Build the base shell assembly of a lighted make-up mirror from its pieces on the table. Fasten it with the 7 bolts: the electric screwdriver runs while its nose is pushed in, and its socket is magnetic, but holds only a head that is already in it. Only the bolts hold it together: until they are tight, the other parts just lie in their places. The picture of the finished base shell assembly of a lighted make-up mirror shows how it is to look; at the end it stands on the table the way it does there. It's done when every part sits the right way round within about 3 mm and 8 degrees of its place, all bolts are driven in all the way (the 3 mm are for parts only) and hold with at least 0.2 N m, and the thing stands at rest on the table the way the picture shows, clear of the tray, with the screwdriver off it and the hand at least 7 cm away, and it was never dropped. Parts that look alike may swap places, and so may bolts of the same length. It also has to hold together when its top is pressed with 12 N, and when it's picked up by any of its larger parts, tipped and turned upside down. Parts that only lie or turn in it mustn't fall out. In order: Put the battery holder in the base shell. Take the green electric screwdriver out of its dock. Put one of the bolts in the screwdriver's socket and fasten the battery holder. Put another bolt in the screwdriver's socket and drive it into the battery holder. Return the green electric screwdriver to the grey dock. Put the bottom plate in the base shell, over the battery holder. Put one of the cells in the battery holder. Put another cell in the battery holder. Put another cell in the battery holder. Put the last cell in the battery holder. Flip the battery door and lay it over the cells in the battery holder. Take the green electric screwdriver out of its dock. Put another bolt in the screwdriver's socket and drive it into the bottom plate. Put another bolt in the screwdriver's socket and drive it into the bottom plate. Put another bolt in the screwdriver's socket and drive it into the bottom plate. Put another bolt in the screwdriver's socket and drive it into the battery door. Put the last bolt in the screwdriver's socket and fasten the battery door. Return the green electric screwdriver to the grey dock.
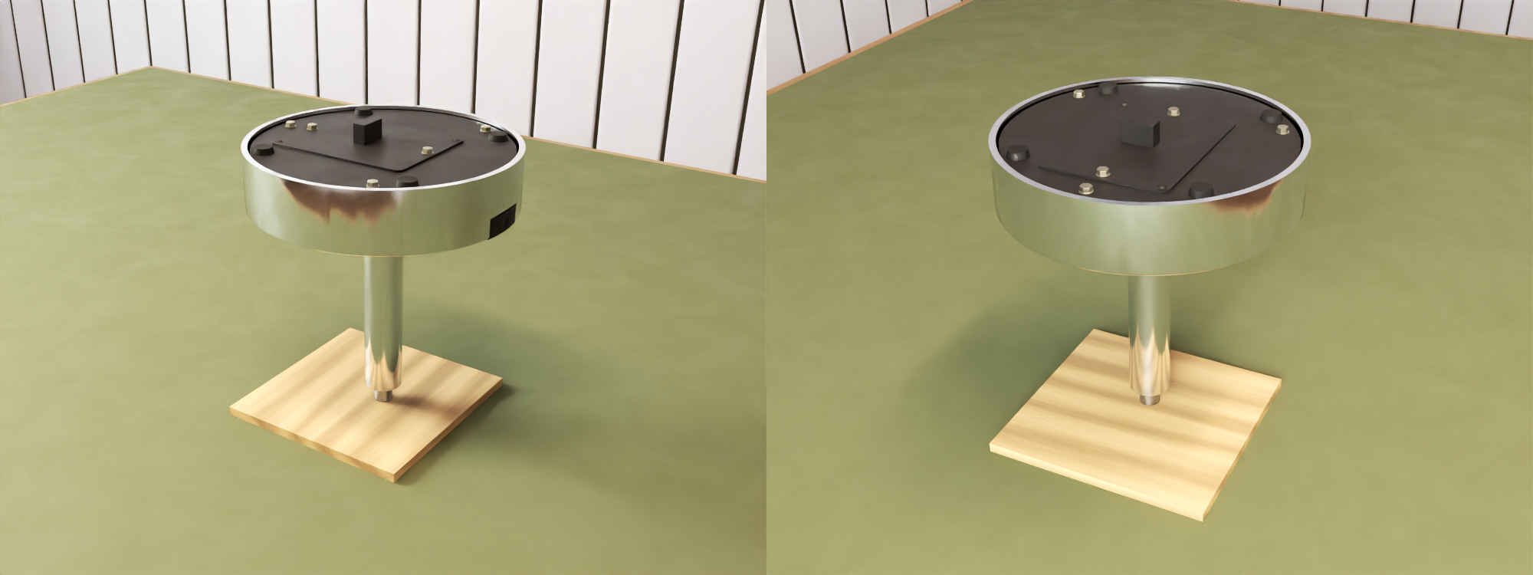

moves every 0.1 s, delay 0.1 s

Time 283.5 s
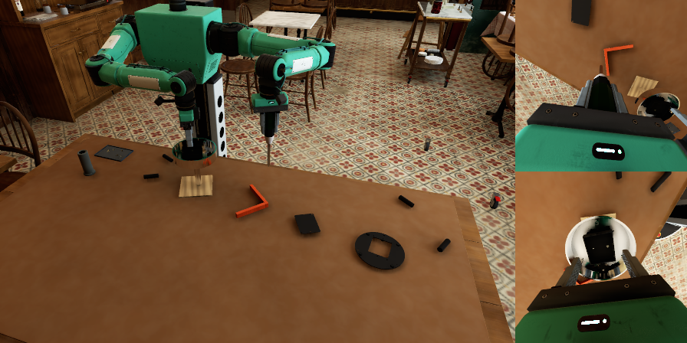C536 R437660520499600501483498599080e354609561 L509640500501600499402501482033e559598578

hold
hold
hold
hold
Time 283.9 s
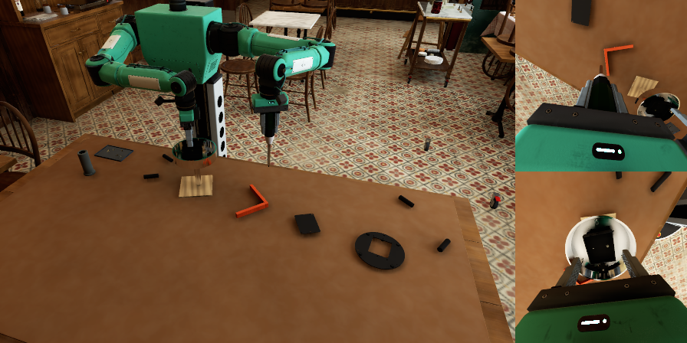C536 R437660520499600502483498599080e354609561 L509640500501600499402501482033e559598578

hold
hold
hold
hold
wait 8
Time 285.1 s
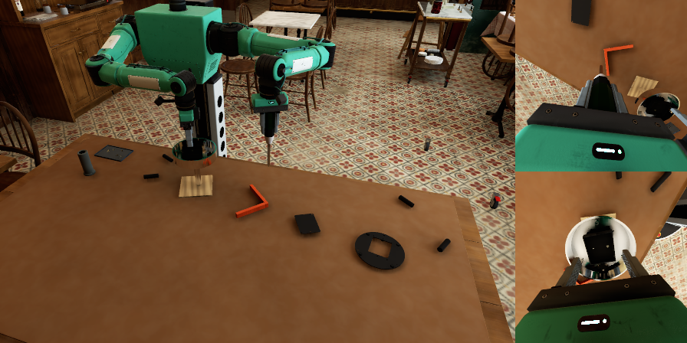C536 R437660520499600502483498599080e354609561 L509640500501600499402501482033e559598578

hold
hold
hold
hold
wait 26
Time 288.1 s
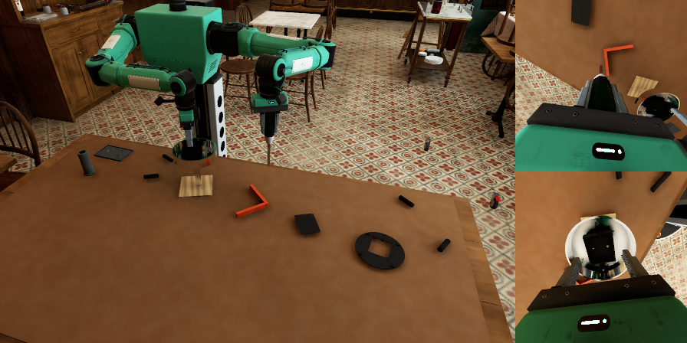C536 R437660520499600502483498599080e354609561 L509640500501600499402501482033e559598578

hold
hold
hold
hold
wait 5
